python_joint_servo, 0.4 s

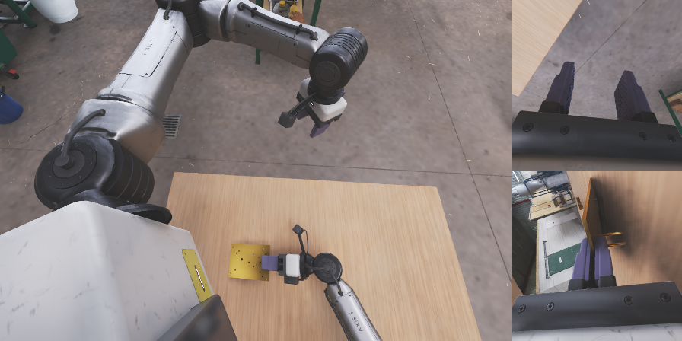R joints 45 29 -93 107 -64 63 -1, 200 8 46, -80 48 -37, 31 -19 -93, 3. L joints 90 56 -87 119 92 -93 63, 449 251 285, 0 0 -100, 0 100 0, 50. Torso joints 338. Base. Head 62 68. Camera 187 50 702, 17 33 -93, 88 -47 0
right.servo_j([0.787, 0.499, -1.630, 1.861, -1.124, 1.104, -0.023])
right.gripper.move(0.003)
left.servo_j([1.578, 0.977, -1.515, 2.083, 1.603, -1.624, 1.107])
left.gripper.move(0.050)
torso.move(0.338)
base.move(0.000, 0.000, 0.000)
head.move(1.085, 1.187)

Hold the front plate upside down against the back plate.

right.servo_j([0.822, 0.517, -1.616, 1.935, -1.116, 1.098, 0.043])
right.gripper.move(0.000)
